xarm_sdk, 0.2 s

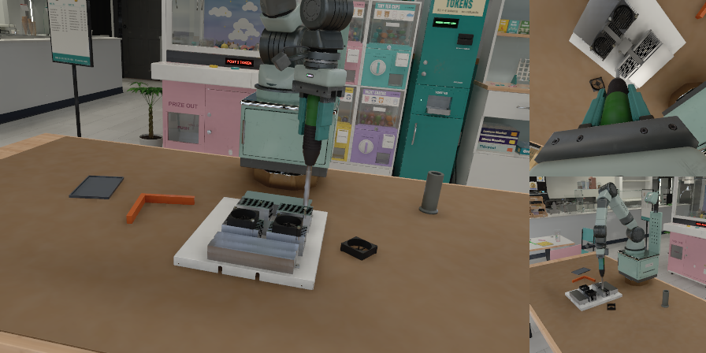R 377 94 240, 0 0 -100, -63 -77 0, 37. Camera 1210 152 428, -93 -17 -33, -20 98 7
arm.set_servo_cartesian([377.4, 93.5, 240.2, 179.8, 0.1, -39.4])
arm.set_gripper_position(333)

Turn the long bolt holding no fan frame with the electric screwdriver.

arm.set_servo_cartesian([377.3, 93.4, 242.1, 179.8, 0.1, -69.4])
arm.set_gripper_position(0)
